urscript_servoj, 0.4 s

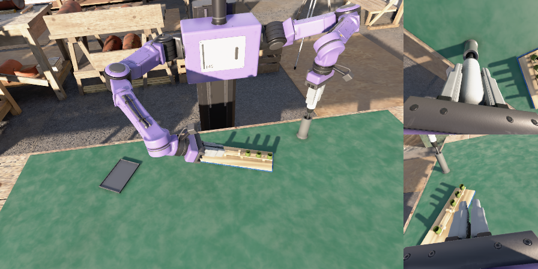R joints 94 42 73 74 5 -73 109, 584 -91 169, -8 90 -43, 100 9 0, 9. L joints 145 73 46 123 -37 -111 -69, 405 305 198, -1 0 -100, 50 -86 -1, 32. Torso joints 665. Base. Camera 1143 -174 779, -73 4 -68, 11 99 -7
servoj([1.6387, 0.7340, 1.2822, 1.2906, 0.0793, -1.2676, 1.9082]) # right
rq_move(230) # right
servoj([2.5250, 1.2745, 0.8108, 2.1435, -0.6376, -1.9414, -1.2126]) # left
rq_move(169) # left
set_torso([0.665])
set_base([0.000, 0.000, 0.0000])

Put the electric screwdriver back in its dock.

servoj([1.6389, 0.7352, 1.2820, 1.2922, 0.0792, -1.2667, 1.9086]) # right
rq_move(229) # right
servoj([2.4707, 1.2970, 0.7872, 2.1714, -0.7401, -1.8642, -1.2427]) # left
rq_move(255) # left
set_base([0.000, 0.000, 0.0003])
